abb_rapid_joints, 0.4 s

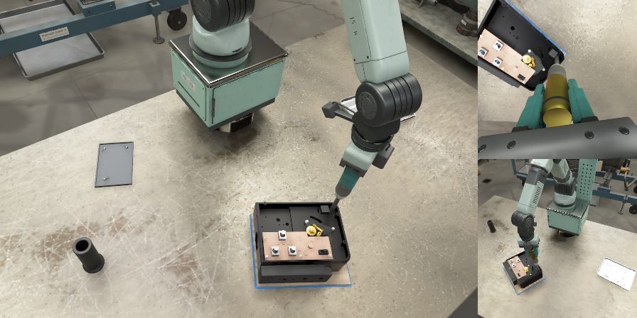R joints -4 32 -7 104 14 44 -32, 481 -19 240, 2 10 -99, -34 94 9, 33. Camera 662 -489 829, -46 40 -80, 57 82 8
MoveAbsJ [-3.7,32.4,-6.9,104.0,14.0,44.2,-31.7], vmax, fine, tool0;
g_MoveTo 33.2;

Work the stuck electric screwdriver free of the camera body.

MoveAbsJ [-4.1,32.9,-7.1,102.7,13.5,46.0,-31.0], vmax, fine, tool0;
g_MoveTo 0.8;
